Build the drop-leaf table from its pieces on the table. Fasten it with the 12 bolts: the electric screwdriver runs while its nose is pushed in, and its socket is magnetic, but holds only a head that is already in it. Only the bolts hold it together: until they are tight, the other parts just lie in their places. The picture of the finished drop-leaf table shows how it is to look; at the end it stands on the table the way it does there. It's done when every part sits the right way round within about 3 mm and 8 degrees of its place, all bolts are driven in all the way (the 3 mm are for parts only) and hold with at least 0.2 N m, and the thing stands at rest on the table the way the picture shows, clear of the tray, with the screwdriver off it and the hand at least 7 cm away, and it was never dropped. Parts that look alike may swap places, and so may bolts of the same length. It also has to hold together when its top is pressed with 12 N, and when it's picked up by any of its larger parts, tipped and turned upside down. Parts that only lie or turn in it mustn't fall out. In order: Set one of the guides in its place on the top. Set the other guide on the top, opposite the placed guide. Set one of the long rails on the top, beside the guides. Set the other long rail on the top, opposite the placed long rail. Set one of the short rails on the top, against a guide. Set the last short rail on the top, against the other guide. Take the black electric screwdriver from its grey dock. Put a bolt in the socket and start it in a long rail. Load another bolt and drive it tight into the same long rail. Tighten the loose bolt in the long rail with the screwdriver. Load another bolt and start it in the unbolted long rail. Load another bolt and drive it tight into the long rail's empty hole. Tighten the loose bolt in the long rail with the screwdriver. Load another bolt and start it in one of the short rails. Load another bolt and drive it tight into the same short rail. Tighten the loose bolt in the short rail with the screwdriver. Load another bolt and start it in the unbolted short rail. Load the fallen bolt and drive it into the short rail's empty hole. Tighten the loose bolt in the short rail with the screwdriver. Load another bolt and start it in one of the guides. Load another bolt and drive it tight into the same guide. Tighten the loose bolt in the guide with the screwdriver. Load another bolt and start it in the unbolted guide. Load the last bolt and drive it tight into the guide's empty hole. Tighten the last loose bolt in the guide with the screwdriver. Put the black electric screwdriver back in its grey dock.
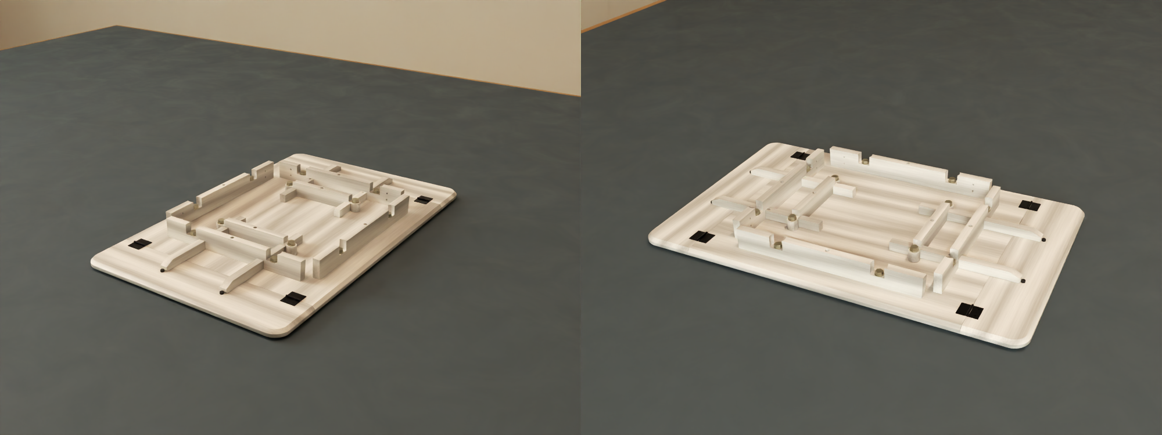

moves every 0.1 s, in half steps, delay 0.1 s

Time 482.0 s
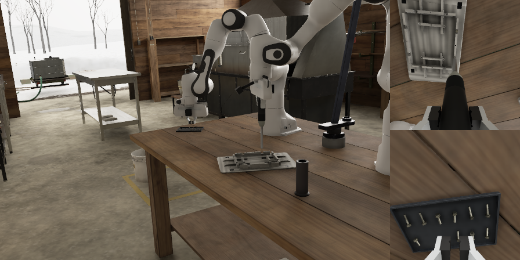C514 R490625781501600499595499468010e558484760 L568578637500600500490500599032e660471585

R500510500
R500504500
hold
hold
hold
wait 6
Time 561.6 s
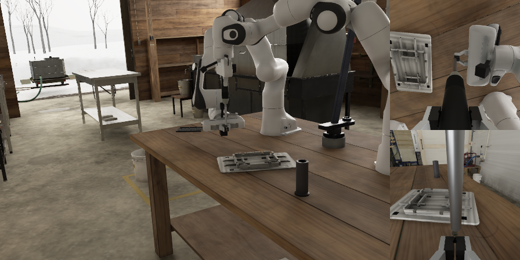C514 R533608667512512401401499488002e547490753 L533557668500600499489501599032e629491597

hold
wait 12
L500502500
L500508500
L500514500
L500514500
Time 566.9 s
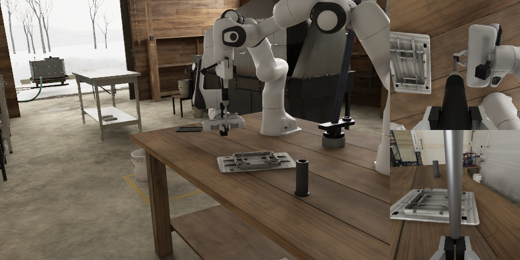C514 R533608667512512401401499488002e547490753 L533559668499600500489500599032e629491596

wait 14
L500492500
L500484500
hold
L502494501
hold
hold
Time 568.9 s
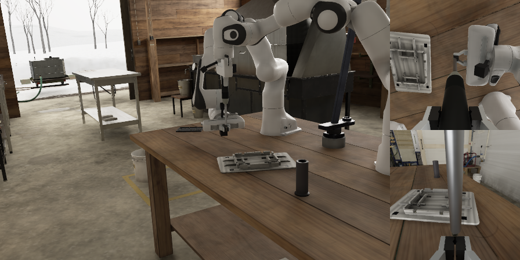C514 R533608667512512401401499488002e547490753 L533557668499600500489500599032e629490596

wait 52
L501500498
L500504496
hold
hold
hold
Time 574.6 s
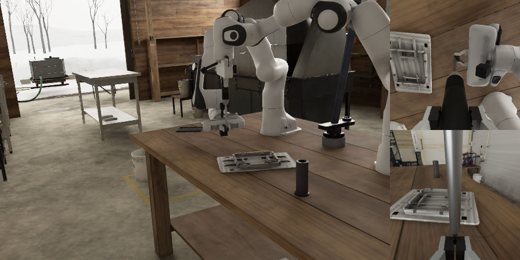C514 R533608667512512401401499488002e547490753 L533558668500600500489500599032e629490596

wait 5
L500500500
hold
hold
hold
hold
L500500500
L500506500
L500512500
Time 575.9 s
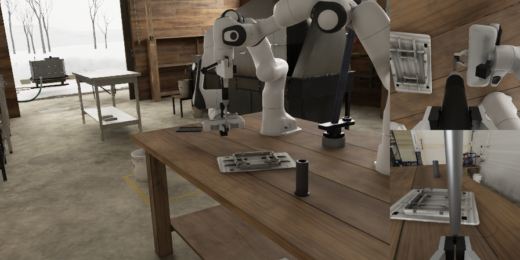C514 R533608667512512401401499488002e547490753 L533558668499600500489500599032e629490596

L502518501
L502516501
L502516501
L500512500
hold
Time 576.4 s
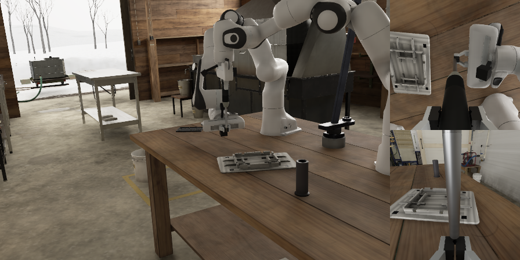C514 R533608667512513402401499488002e547490753 L533560668499600500489500599032e629491596

hold
hold
hold
hold
L502506501
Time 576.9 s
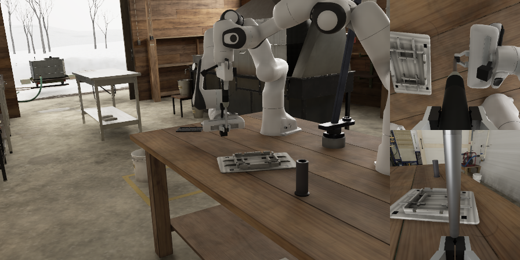C514 R533608667512513402401499488001e547490753 L533560668500600499489501599032e629491596

L502496501
L501490503
L501492503
hold
hold
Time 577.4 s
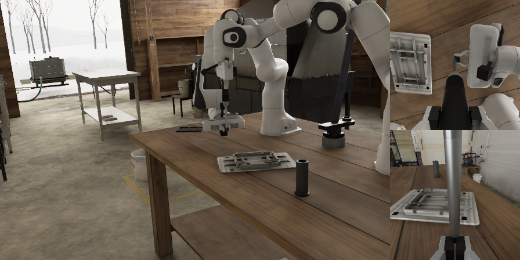C514 R533608667512512401401499488002e548490753 L533560668499600499489501599032e629491596

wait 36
L500494500
L500486500
L500482500
R500500500
L501498498
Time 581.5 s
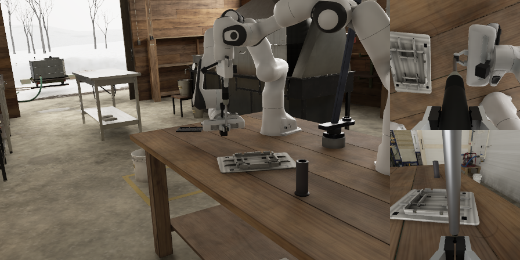C514 R533608667512512401401499488002e547490753 L533557668499600500489500599032e629490596

hold
L500498500
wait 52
L500500500
L500502500
hold
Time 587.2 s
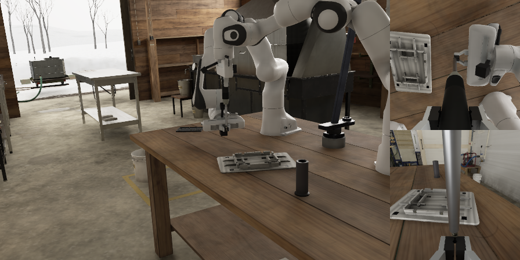C514 R533608667512512401401499488002e547490753 L533557668499600500489500599032e629490596

hold
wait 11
L497498501
hold
hold
hold
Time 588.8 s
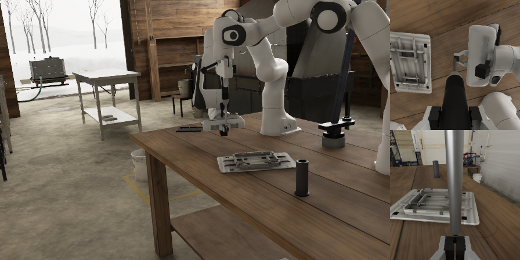C514 R533608667512512402401499488002e547490753 L533558668499600500489500599032e629490596

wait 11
L500500500
L500506500
L500514500
L500520500
L500520500
L500518500
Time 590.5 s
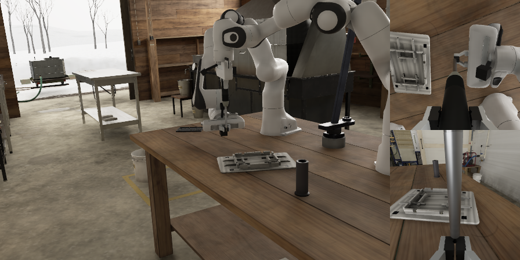C514 R533608667512513402401499488002e547490753 L533560668499600500489500599032e629491596

L500514500
hold
hold
hold
hold
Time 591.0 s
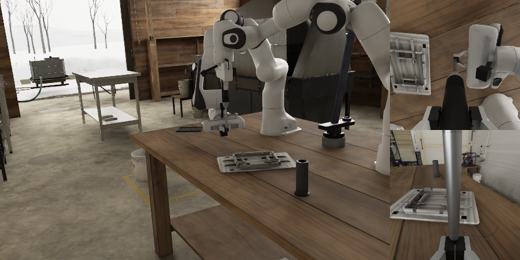C514 R533608667512512402401499488001e547490753 L533561668500600500489500599032e628491597

hold
L501510498
hold
L501508498
L503500499
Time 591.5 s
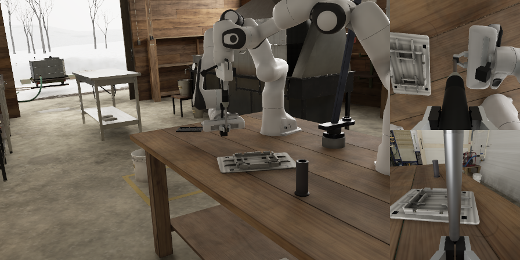C514 R533608667512513402401499488001e547490753 L532561668499600500489500599032e628491596

L501490498
L500492500
L500496500500502500500
hold
hold
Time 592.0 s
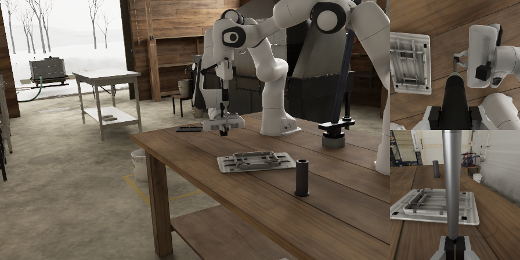C514 R533608667512512402401499488001e548490753 L533559668500600500489500599032e629491596

hold
hold
hold
hold
hold
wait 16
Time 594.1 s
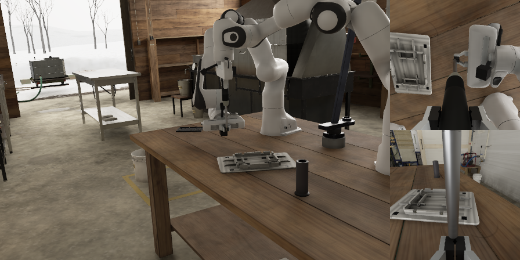C514 R533608667512512401401499488001e547490753 L533559668499600500490500599032e629491596

hold
hold
hold
hold
hold
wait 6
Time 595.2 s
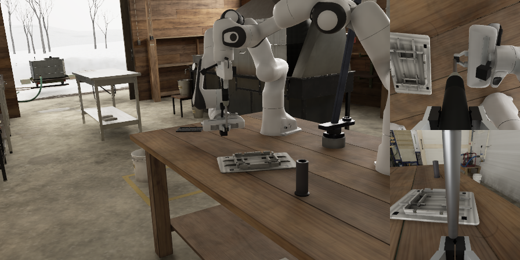C514 R533608667512512401401499488001e547490753 L533559668499600500490500599032e629491596

hold
hold
hold
hold
L499492502
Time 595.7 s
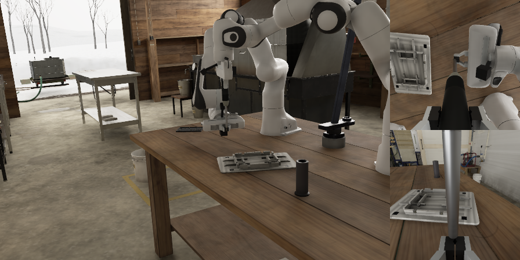C514 R533608667512512401401499488001e547490753 L533559668499600500490500599032e629491596

L499484502
L500486500
hold
hold
hold
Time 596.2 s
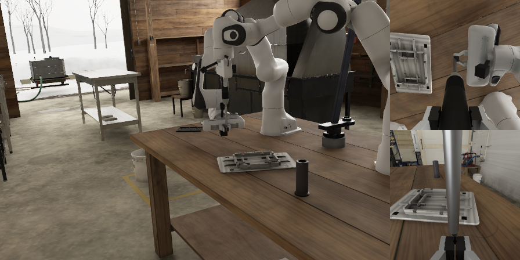C514 R533608667512512401401499488001e547490753 L532557668499600500490500599032e629490596

hold
hold
hold
hold
hold
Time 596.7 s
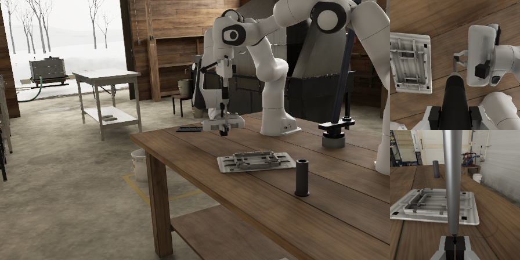C514 R533608667512512402401499488002e547490753 L532557668499600500490500599032e629490596

hold
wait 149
R499500504
R499500508
R498496518
R495496530
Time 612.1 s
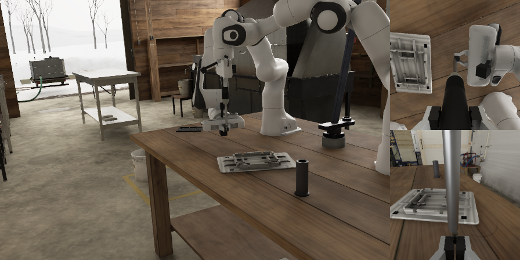C514 R533608668512512401401499488002e548490753 L532557668499600500490500599032e629490596

R488498545505498510500
R482500553509496522500
R471502566515490540500
R463504578520486554500
R455506586526480567500e545468487
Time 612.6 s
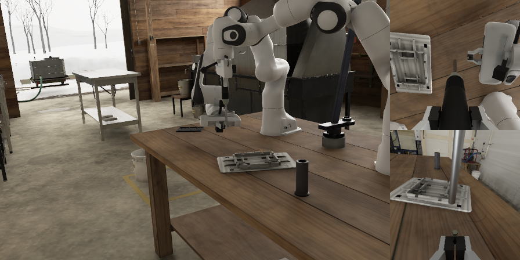C514 R529607680513520403403483484002e554484753 L532557668499600500490500599032e629491596

R453510587529474572500
R452510589531470573500
R451512591531466571500
R451512591531460567500
R453514592531456565500
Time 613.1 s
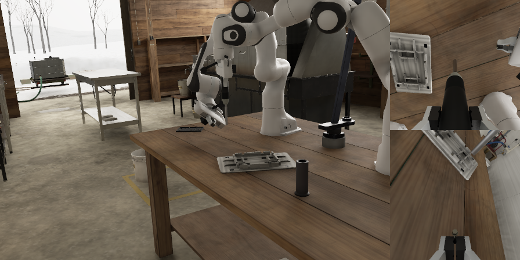C514 R517610704511552415439436453002e565477750 L532557668499600500490500599032e629491596

R451512591533452561500
R451512591532448557500
R451512591533444555500
R455514594534440551500
R453514593535438545500
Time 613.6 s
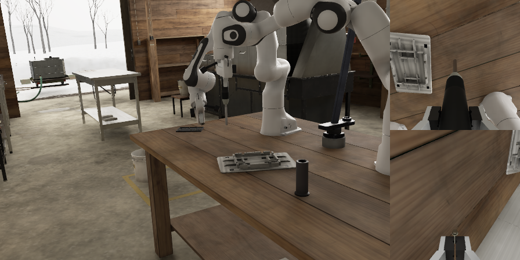C514 R504613729509578438507438422002e567477750 L532557668499600500490500599032e629490596

R451514593534434540500
R451514593536432537500
R451512591535430532500e483514523
R451512591535428526500
R450514590537430522500
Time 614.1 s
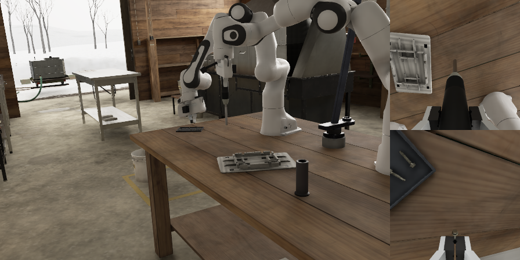C514 R492617754506595470572475435002e563479754 L532557668499600500490500599032e629490596

R456520578532438516500
R465526566527448512500
R477532545519464507500
R487534523511480504500
R493530506506492502500
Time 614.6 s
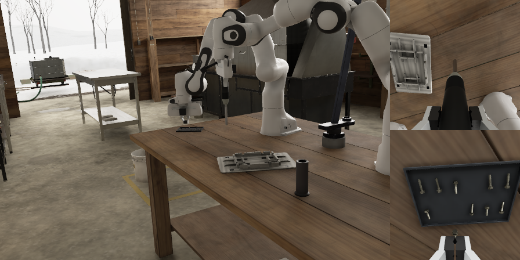C514 R482622773501600497597498477002e556485759 L533557668499600500490500599032e629490596

R497522501
R499512497
hold
R500500500
hold
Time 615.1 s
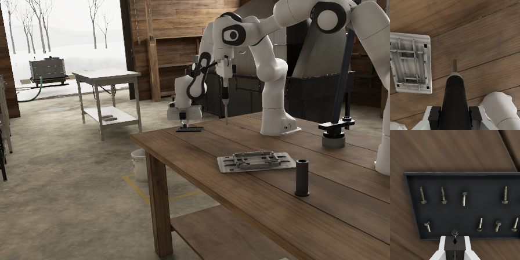C514 R481627774500600500598500481002e552488760 L532557668499600500490500599032e629490596

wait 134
R500502500
R500508500
R500512500
R500512500
R500512500
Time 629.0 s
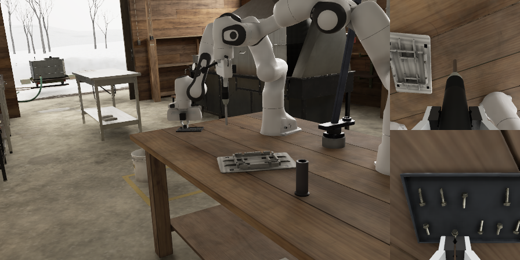C514 R481628774501600500598499481002e551489760 L532557668499600500490500599032e629490596

R500510500
R500506500
R498504499
R501504498
R501504498
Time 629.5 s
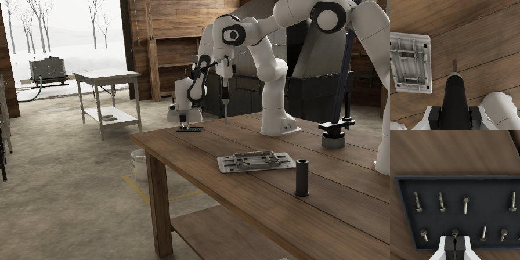C514 R481631774500600500598500481002e550490761 L532557668499600500490500599032e629490596

hold
hold
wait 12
R500500500500500500514
R500500500500500500508
hold
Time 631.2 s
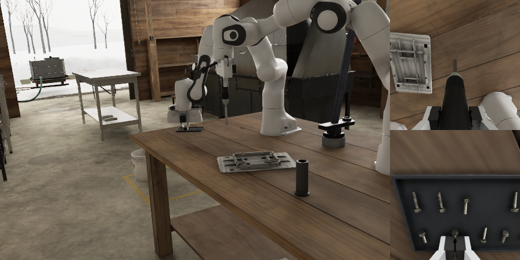C514 R481631774500600500598500481002e550491761 L532557668499600500490500599032e629490596

hold
hold
hold
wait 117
R500502500500498500500
R500504500500496500500
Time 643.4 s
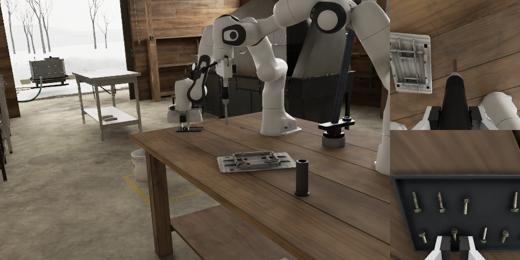C514 R481631774500600500598500481010e550491761 L532557668499600500490500599032e629490596

R500504500502496501500
R498502499502496501500
hold
R500502500
hold
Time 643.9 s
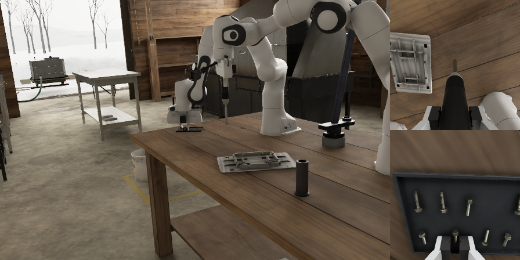C514 R481632774500600501599500484010e549491761 L532557668499600500490500599032e629490596

hold
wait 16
R500500500500500500491
hold
hold
hold
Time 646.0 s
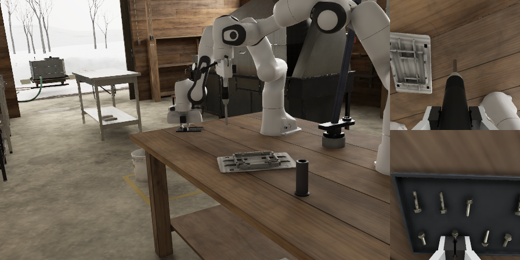C514 R481632774500600501599500484002e549491760 L532557668499600500490500599032e629490596

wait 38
R500498500 L500496500
R500492500 L502490501
R500484500 L501484503
R500472500 L501484503499498502500
R503462492496506499500 L500488500497498503500
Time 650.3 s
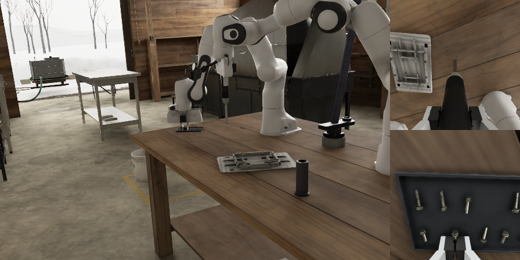C514 R481630774500600501599500484002e550490760 L533556668499600500490500599032e629490596

R508456479490516498500 L500494500
R518458464484530496500 L500500500
R528462442476548491500 L500508500
R536468426469562484500 L500508500
R541474417467568479500
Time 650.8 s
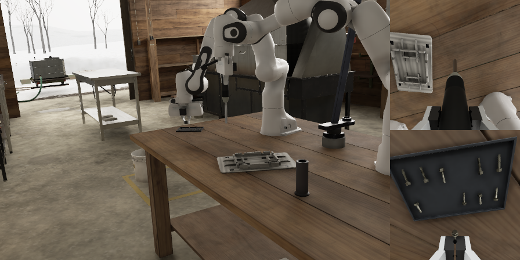C514 R484620766502599489592494462002e559483757 L533555668498600498489501599032e630490597

R543476412464570476500
R547476408464570472500
R547476408466568466500
R547478408466564460500
R549482409465562457500
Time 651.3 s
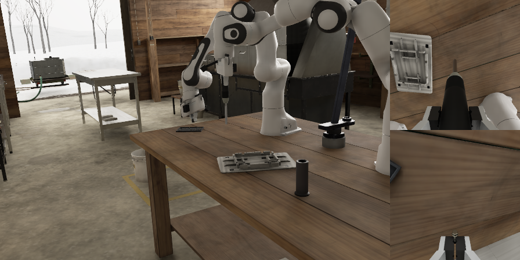C514 R496613743506590457546459421002e566477751 L533556668498600498489501599032e630490597

R551486408466560453500
R549486409468558448500
R549488409468554443500
R550490410468550441500
R550492410470546438500
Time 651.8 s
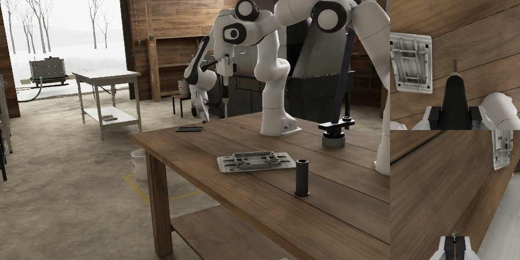C514 R509609719510569428476432431002e569475747 L533556668498600498489501599032e630490597

R549494407469540435500e479512516
R549494409469536433500
R550494412469534429500
R548496411469528427500
R545500412471522429500
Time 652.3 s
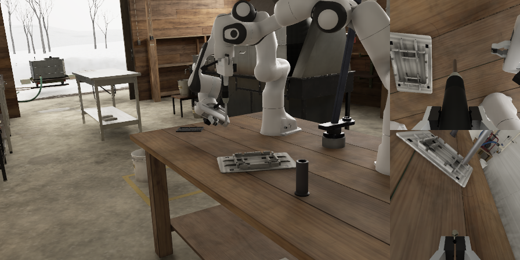C514 R522607694512540409418452468002e564478749 L533556668498600498489501599032e630490597

R540502415476516438500e445542529
R531502422481512448500
R523504432487508467500
R516506446492504482500
R509504463
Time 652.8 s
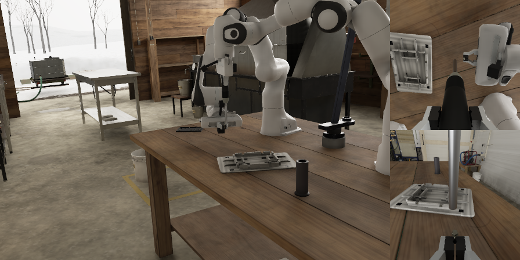C514 R531607673512514402401496487002e550488755 L533556668498600498489501599032e630490597

R504502478
R502502490
hold
R500500500
hold
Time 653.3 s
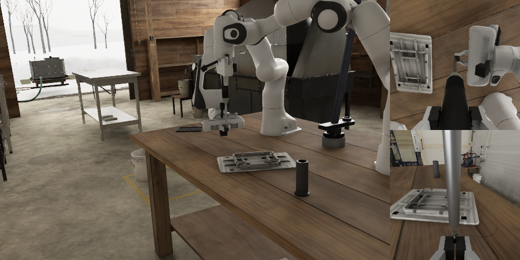C514 R533608668512512401401498487002e547490754 L533556668498600498489501599032e630490597

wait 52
L499504502
L499510502
L499510502
hold
hold
